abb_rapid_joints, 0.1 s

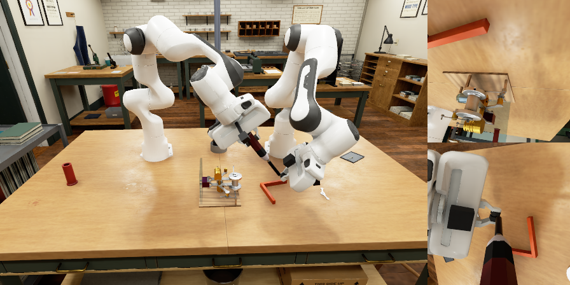R joints 14 13 26 113 39 38 10, 548 89 319, 0 61 -80, 0 -80 -61, 28. L joints -16 17 21 126 39 59 60, 550 217 170, -25 -60 -76, 97 -20 -16, 3. Camera 1300 -54 674, -90 2 -43, 2 100 -1
T_ROB_R: MoveAbsJ [13.6,13.2,26.4,112.8,39.4,37.7,10.0], vmax, fine, tool0;
T_ROB_R: g_MoveTo 28.3;
T_ROB_L: MoveAbsJ [-15.6,16.5,21.4,126.2,39.1,58.7,60.4], vmax, fine, tool0;
T_ROB_L: g_MoveTo 2.6;

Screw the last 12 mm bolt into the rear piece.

T_ROB_R: MoveAbsJ [13.5,13.1,26.4,112.9,39.6,37.6,9.9], vmax, fine, tool0;
T_ROB_R: g_MoveTo 0.0;
T_ROB_L: MoveAbsJ [-15.6,16.2,21.5,126.3,39.2,58.9,60.6], vmax, fine, tool0;
T_ROB_L: g_MoveTo 0.0;
